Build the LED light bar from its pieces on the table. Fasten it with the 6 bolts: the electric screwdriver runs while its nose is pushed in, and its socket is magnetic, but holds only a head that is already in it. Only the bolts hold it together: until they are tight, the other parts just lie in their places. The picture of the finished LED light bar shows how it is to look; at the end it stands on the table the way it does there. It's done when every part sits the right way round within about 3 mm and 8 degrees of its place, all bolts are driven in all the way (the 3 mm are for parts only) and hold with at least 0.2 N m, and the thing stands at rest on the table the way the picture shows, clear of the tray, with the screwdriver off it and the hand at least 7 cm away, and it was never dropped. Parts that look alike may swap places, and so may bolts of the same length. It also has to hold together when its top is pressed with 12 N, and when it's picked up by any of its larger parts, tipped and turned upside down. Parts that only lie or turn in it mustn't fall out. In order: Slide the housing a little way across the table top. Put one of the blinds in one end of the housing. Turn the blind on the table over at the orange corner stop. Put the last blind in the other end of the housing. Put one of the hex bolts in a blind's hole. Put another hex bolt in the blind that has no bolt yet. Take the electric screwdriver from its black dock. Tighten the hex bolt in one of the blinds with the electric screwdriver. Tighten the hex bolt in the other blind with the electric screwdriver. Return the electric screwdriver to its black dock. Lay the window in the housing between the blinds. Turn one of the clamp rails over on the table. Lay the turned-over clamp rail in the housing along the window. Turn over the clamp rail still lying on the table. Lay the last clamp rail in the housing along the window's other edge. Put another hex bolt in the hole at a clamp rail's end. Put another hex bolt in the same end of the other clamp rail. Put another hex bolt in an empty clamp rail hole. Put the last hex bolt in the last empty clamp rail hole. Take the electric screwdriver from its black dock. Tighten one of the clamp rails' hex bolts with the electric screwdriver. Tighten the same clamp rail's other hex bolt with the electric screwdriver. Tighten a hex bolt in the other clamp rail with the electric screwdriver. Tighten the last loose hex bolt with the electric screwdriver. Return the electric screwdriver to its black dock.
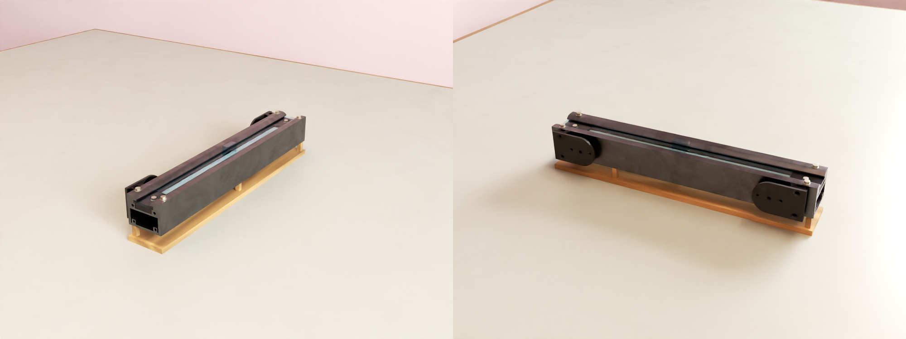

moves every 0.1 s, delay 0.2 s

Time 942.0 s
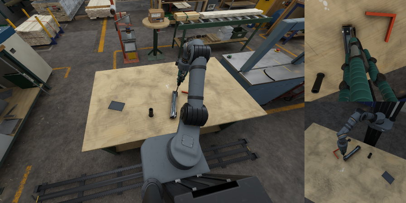C556 R563663423501600501587499549031e556569367

R501497499500504500500
R500498500500503500500
R500499500500496500500
R500499500500494500500
hold
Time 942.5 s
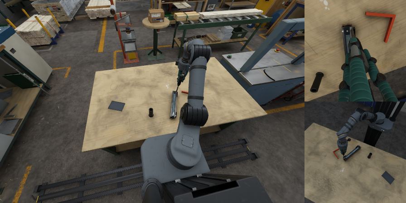C556 R563662423501600501586499551031e556568367

hold
hold
hold
hold
hold
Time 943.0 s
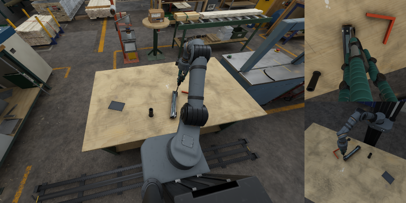C556 R563662423501600501584499555031e556569367

hold
hold
hold
hold
hold
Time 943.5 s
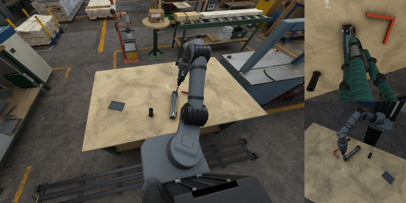C556 R563662423501600501584499555031e556569367

hold
hold
hold
hold
hold
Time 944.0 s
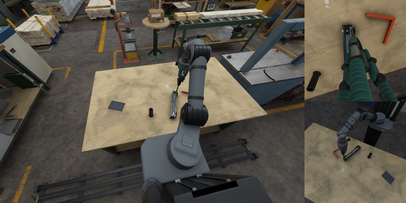C556 R563662423501600501584499555031e556569367

hold
hold
hold
hold
hold
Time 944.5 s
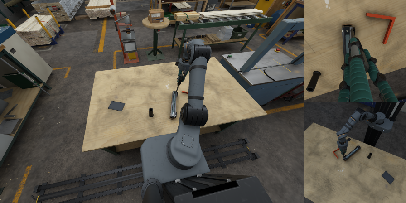C556 R563662423501600501584499555031e556569367

hold
hold
hold
hold
hold
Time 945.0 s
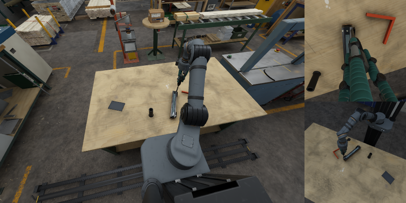C556 R563662423501600501584499555031e556569367

hold
hold
hold
hold
hold
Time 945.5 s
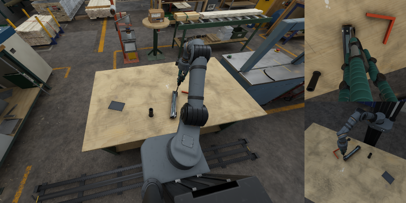C556 R563662423501600501584499555031e556569367

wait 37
R499495499
R498490500
R491487501
R481488503
R477494504
R484501502
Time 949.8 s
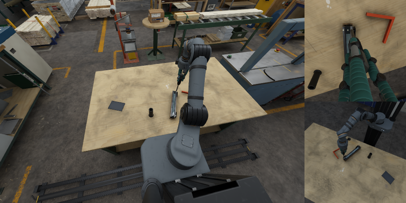C556 R563660423501600501584499555031e555567367

R493504501
R499502500
hold
hold
hold
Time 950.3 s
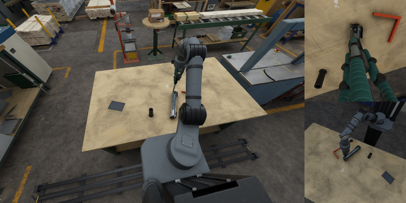C556 R555659425501600501584499555031e550568367

hold
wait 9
R500500500
R499502500
R499503500
R499502500
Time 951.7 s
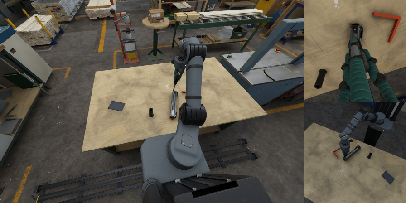C556 R555659425501600501584499555031e551568367

R500501500
R500501500
hold
R500501499
hold
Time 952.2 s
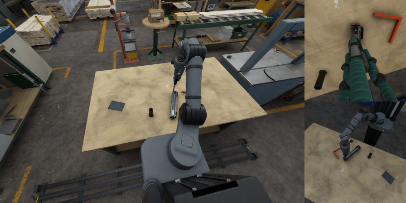C556 R555661425501600501584499555031e551568368

hold
R500501500
hold
R500500500
hold
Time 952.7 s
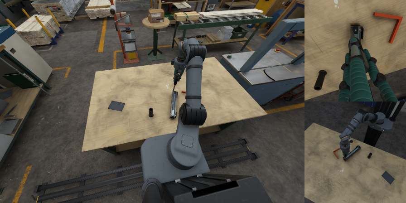C556 R555662425501600501584499555031e551568368

R500500500
R500501500
hold
R500499500
hold
hold
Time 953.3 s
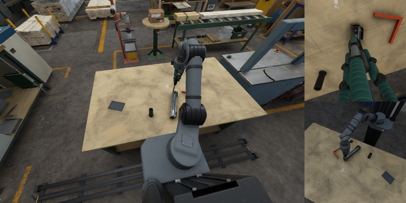C556 R555662425501600501584498555031e551569368

hold
hold
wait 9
R500500499
R500501499
R500502500
